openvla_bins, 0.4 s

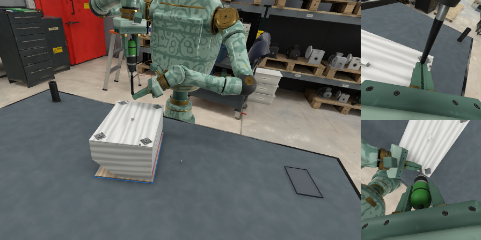R -190 -260 777, -10 85 51, -74 28 -61, 34. L -195 -103 873, -90 43 11, -14 -52 84, 2. Base. Camera 574, 10 -86 -51

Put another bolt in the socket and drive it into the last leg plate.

128 128 128 129 119 123 58 128 128 128 128 128 128 0 128 128 128
